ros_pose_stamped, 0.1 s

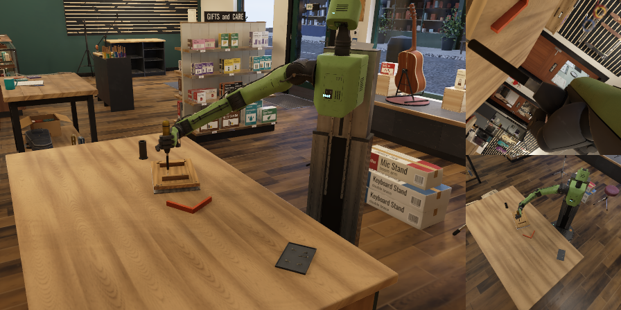R 505 -637 201, 88 -48 -3, 48 88 -2, 0, tips 35 65 102, 20 39 66, 6 38 66, -10 35 60. Base. Camera 1746 457 750, -82 -46 -34, -50 87 1
pose: {position: {x: 0.5048, y: -0.6374, z: 0.2009}, orientation: {x: 0.169, y: 0.697, z: -0.180, w: 0.674}}
gripper: {position: 0.0000}
thumb: {thumb_x: 0.0350, thumb_y: 0.0646, thumb_z: 0.1022}
index: {index_x: 0.0202, index_y: 0.0389, index_z: 0.0661}
middle: {middle_x: 0.0059, middle_y: 0.0376, middle_z: 0.0659}
ring: {ring_x: -0.0096, ring_y: 0.0350, ring_z: 0.0599}
base: {forward: 0.0000, left: 0.0000, turn_left: 0.000}

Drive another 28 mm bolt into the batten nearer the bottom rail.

pose: {position: {x: 0.5049, y: -0.6380, z: 0.1992}, orientation: {x: 0.168, y: 0.697, z: -0.179, w: 0.674}}
thumb: {thumb_x: 0.0347, thumb_y: 0.0654, thumb_z: 0.1017}
index: {index_x: 0.0208, index_y: 0.0468, index_z: 0.0573}
middle: {middle_x: 0.0049, middle_y: 0.0456, middle_z: 0.0609}
ring: {ring_x: -0.0105, ring_y: 0.0429, ring_z: 0.0547}
